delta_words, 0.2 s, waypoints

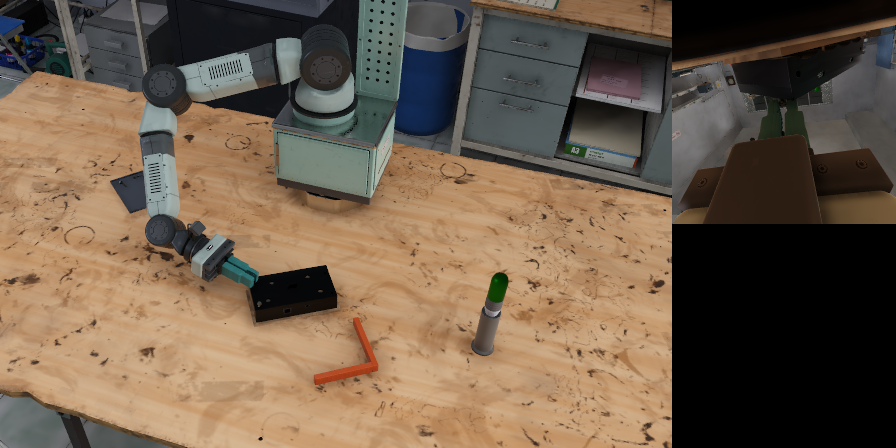R -157 1096 1068, 87 16 -46, 46 0 89, 8. Camera 1161, 2 66 75, 100 -3 0

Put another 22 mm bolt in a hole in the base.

R right 0 open 15
